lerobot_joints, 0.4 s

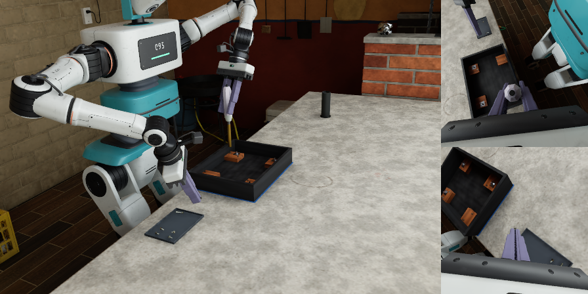R joints 86 71 -108 107 -77 52 0, 428 -266 51, 9 42 -90, 47 -82 -33, 2. L joints 124 50 -125 127 -59 51 138, 332 99 191, -9 -42 -90, -98 21 -1, 28. Torso joints 341. Base. Camera 1050 -1151 637, -48 80 -38, 87 49 -5
{"right_j1.pos": 86.5, "right_j2.pos": 70.9, "right_j3.pos": -108.5, "right_j4.pos": 106.7, "right_j5.pos": -77.4, "right_j6.pos": 51.5, "right_j7.pos": 0.3, "right_grip.pos": 1, "left_j1.pos": 124.3, "left_j2.pos": 49.8, "left_j3.pos": -125.2, "left_j4.pos": 127.4, "left_j5.pos": -59.3, "left_j6.pos": 50.7, "left_j7.pos": 137.9, "left_grip.pos": 22, "t1.pos": 341.3, "forward.pos": 0.0, "left.pos": 0.0, "turn_left.pos": 0.0}

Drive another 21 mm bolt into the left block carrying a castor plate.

{"right_j1.pos": 75.5, "right_j2.pos": 74.7, "right_j3.pos": -102.1, "right_j4.pos": 101.9, "right_j5.pos": -53.7, "right_j6.pos": 44.1, "right_j7.pos": -40.2, "right_grip.pos": 0, "left_j1.pos": 128.1, "left_j2.pos": 45.7, "left_j3.pos": -118.3, "left_j4.pos": 122.8, "left_j5.pos": -50.9, "left_j6.pos": 56.7, "left_j7.pos": 139.2, "left_grip.pos": 0, "t1.pos": 341.5, "forward.pos": 0.0, "left.pos": -0.1, "turn_left.pos": 0.0}
